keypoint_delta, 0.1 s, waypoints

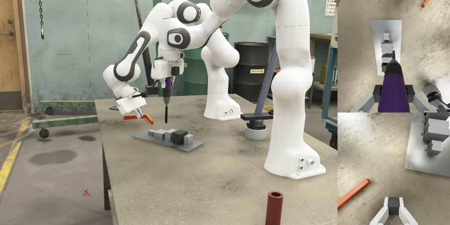R -138 527 1789, 58 77 -27, -41 0 -91, 0. L -1 334 1633, -1 100 0, 58 1 82, 37. Camera 1346, 0 27 96, 100 -1 0

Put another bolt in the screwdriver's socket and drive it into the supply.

R475488550470525568488525565 L500499499480500471522501531
